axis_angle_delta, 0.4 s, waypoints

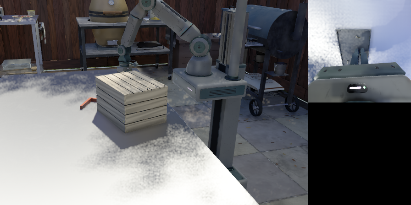R 430 -309 22, 1 0 -100, 69 72 0, 6. Base. Camera 855 1555 662, -30 -88 -37, -95 31 2

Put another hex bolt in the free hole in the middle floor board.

position: 2.3 8.5 7.3; rotation: 0.73 0.59 -0.34 25.1; gripper: 0.0
base: 0.0 0.0 0.0
